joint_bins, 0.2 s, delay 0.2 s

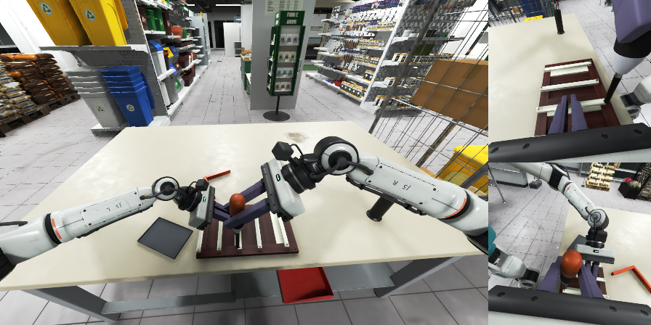R joints 64 45 -62 119 -82 60 -25, 388 11 192, 0 77 -64, 100 0 0, 35. L joints 62 37 -81 91 -74 46 -54, 470 -11 38, 0 -75 -66, -100 0 0, 8. Torso joints 309. Base. Head -4 38. Camera 155 -6 531, 79 -5 -61, -7 -100 0

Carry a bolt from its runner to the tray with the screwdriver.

127 128 128 128 128 128 127 1 128 128 128 128 128 128 128 18 128 128 128 128 128 128
